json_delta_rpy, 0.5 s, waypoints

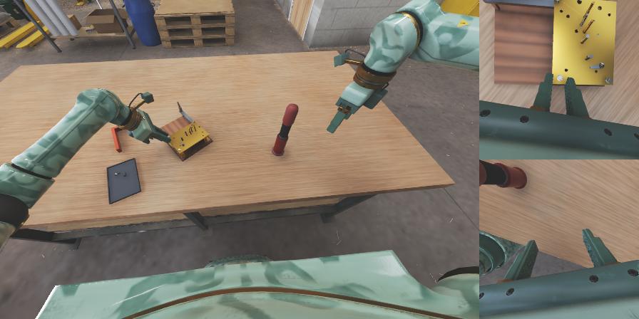R 487 -322 183, 1 0 -100, 61 -79 0, 70. L 586 233 56, 22 -39 -89, -89 -46 -2, 20. Base. Camera 174 -6 510, 54 -5 -84, -9 -100 0

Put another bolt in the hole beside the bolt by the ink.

{"right": {"position": {"x": 0.3, "y": 0.2, "z": -0.3}}, "left": {"position": {"x": 0.2, "y": 0.0, "z": 2.0}, "rotation": {"roll": -0.1, "pitch": 0.1, "yaw": 0.3}, "grip": 0.13}, "base": {"forward": -0.3, "left": -0.5, "turn_left": 0.0}}
